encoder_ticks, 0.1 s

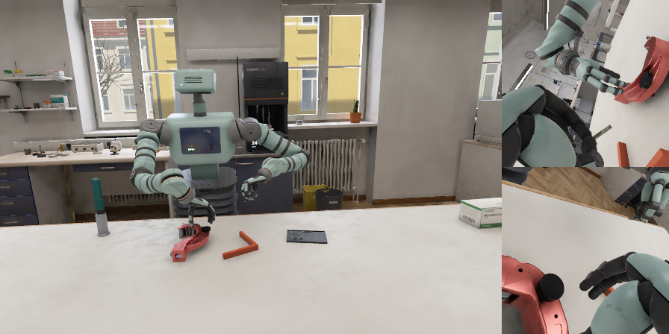R joints 62 10 -30 64 111 -116 -35, 494 29 83, 1 0 -100, -50 86 0, 56, tips 13 5 104, 18 73 105, 3 74 105. L joints -4 60 -11 136 54 -31 -9, 404 211 128, 58 -16 -80, -42 78 -46, 0, tips 15 -34 90, 16 -46 91, 6 -37 57. Torso joints 223. Base. Camera 1520 168 515, -97 5 -22, 6 100 -3
2754,2161,1702,2780,3312,732,1647,56,13,5,104,18,73,105,3,74,105,2006,2736,1922,3601,2659,1697,1943,0,15,-34,90,16,-46,91,6,-37,57,223,0,0,2048

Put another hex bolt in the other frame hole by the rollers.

2754,2162,1702,2781,3312,732,1649,56,13,6,104,18,73,105,3,74,105,2052,2694,1857,3614,2606,1636,1929,0,16,-36,89,16,-45,90,6,-37,56,223,0,0,2048
